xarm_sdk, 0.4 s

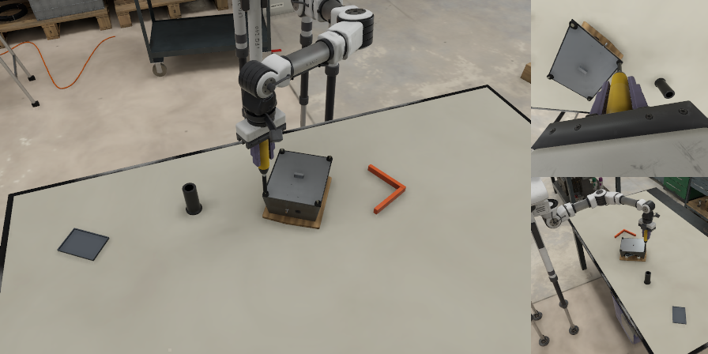R 778 -328 230, 0 1 -100, 34 -94 -1, 30. Base. Camera 1526 -526 954, -67 18 -72, 30 95 -4
arm.set_servo_cartesian([777.6, -328.4, 230.0, -179.5, 0.0, 19.8])
arm.set_gripper_position(234)
base.move(0.0, 0.0, 0.0)

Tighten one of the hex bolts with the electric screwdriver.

arm.set_servo_cartesian([778.5, -326.3, 230.1, -179.5, 0.0, 19.8])
arm.set_gripper_position(156)
base.move(0.0, -0.1, 0.0)
